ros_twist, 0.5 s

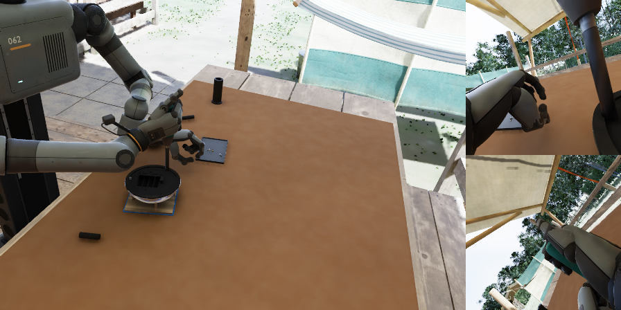R 506 101 1027, -36 88 30, 93 32 20, 0, tips 71 94 78, 24 39 86, 6 32 78, -12 28 72. L 554 167 811, 66 12 -74, -53 -63 -57, 1, tips 17 -34 107, 25 -59 109, 6 -43 75, -13 -40 67. Base. Camera 1068 -659 1478, -36 76 -55, 87 49 10

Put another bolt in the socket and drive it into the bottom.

right_twist: {linear: {x: -0.001, y: -0.001, z: 0.001}, angular: {x: 0.00, y: 0.00, z: 0.00}}
right_gripper: {position: 0.000}
right_thumb: {thumb_x: 0.000, thumb_y: 0.000, thumb_z: 0.000}
right_index: {index_x: 0.000, index_y: 0.000, index_z: 0.000}
right_middle: {middle_x: 0.000, middle_y: 0.000, middle_z: 0.000}
right_ring: {ring_x: 0.000, ring_y: 0.000, ring_z: 0.000}
left_twist: {linear: {x: 0.000, y: 0.000, z: 0.000}, angular: {x: 0.00, y: 0.00, z: 0.00}}
left_gripper: {position: 0.001}
left_thumb: {thumb_x: 0.000, thumb_y: 0.000, thumb_z: 0.000}
left_index: {index_x: 0.000, index_y: 0.000, index_z: 0.000}
left_middle: {middle_x: 0.000, middle_y: 0.000, middle_z: 0.000}
left_ring: {ring_x: 0.000, ring_y: 0.000, ring_z: 0.000}
cmd_vel: {linear: {x: 0.000, y: 0.000}, angular: {z: 0.000}}
